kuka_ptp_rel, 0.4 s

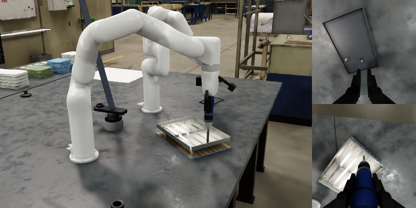R joints 36 14 -7 100 2 65 24, 532 -58 982, 1 0 -100, 9 -100 0, 38. L joints -74 -1 33 150 1 31 14, 335 574 822, 0 0 -100, 84 -54 0, 14. Camera 911 -1338 1432, -42 85 -32, 90 44 -1

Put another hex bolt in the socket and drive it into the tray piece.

R: PTP_REL {A1 1.13, A2 -1.47, A3 0.04, A4 -4.99, A5 -0.57, A6 6.32, A7 7.18}
R: GRIP(1.2)
L: PTP_REL {A1 0.65, A2 1.68, A3 -1.26, A4 -1.37, A5 -2.74, A6 0.64, A7 -19.45}
L: GRIP(9.0)
